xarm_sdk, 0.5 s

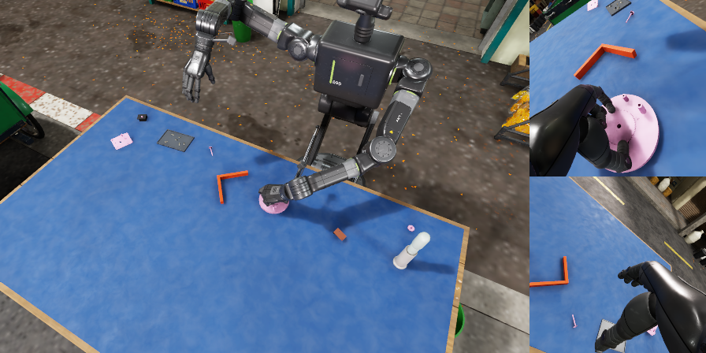R 428 -443 346, 0 0 -100, 100 0 0, 96, tips 15 -12 123, 21 106 124, 4 106 125, -13 107 122, -28 104 102. L 543 -97 12, -16 -2 -99, -17 99 1, 31, tips 15 -15 110, 16 -78 111, 6 -45 63, -10 -43 56, -22 -42 51. Base. Camera 1134 177 1065, -52 -28 -81, -46 89 -1
right.set_servo_cartesian([428.5, -443.1, 346.2, 179.9, -0.2, 90.1])
right.set_gripper_position(850)
right.move_thumb(15.0, -12.0, 123.1)
right.move_index(21.1, 105.6, 124.2)
right.move_middle(4.0, 106.2, 125.3)
right.move_ring(-12.5, 106.7, 121.6)
right.move_little(-28.1, 104.4, 102.2)
left.set_servo_cartesian([542.6, -96.6, 12.2, 179.6, -9.1, -170.4])
left.set_gripper_position(277)
left.move_thumb(15.1, -15.4, 110.1)
left.move_index(15.6, -78.2, 110.9)
left.move_middle(6.2, -45.0, 62.7)
left.move_ring(-10.1, -42.7, 55.7)
left.move_little(-21.9, -42.0, 51.1)
base.move(0.0, 0.0, 0.0)

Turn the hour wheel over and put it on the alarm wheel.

right.set_servo_cartesian([428.5, -442.9, 346.3, 179.9, -0.2, 90.1])
left.set_servo_cartesian([543.3, -96.0, 27.7, 179.6, -9.1, -170.4])
left.set_gripper_position(311)
left.move_thumb(15.0, -12.8, 112.9)
left.move_index(15.6, -81.0, 113.8)
left.move_middle(6.2, -44.3, 68.4)
left.move_ring(-10.1, -40.5, 60.3)
left.move_little(-21.4, -40.9, 55.1)
base.move(0.0, 0.1, 0.0)
